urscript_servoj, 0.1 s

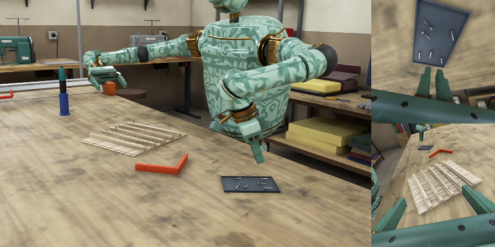R joints 75 66 -64 83 -61 90 -113, 533 -277 166, 0 92 -40, 100 0 0, 110. L joints 108 66 -106 81 -134 124 -62, 471 502 81, -34 16 -93, -55 -83 6, 11. Torso joints 213. Base. Camera 1206 1175 439, -57 -78 -26, -81 58 2
servoj([1.3109, 1.1441, -1.1231, 1.4472, -1.0729, 1.5636, -1.9653]) # right
rq_move(0) # right
servoj([1.8865, 1.1455, -1.8539, 1.4204, -2.3311, 2.1619, -1.0853]) # left
rq_move(228) # left
set_torso([0.213])
set_base([0.000, 0.000, 0.0000])

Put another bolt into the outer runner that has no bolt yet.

servoj([1.8570, 1.1276, -1.8714, 1.4047, -2.3680, 2.1510, -1.0269]) # left
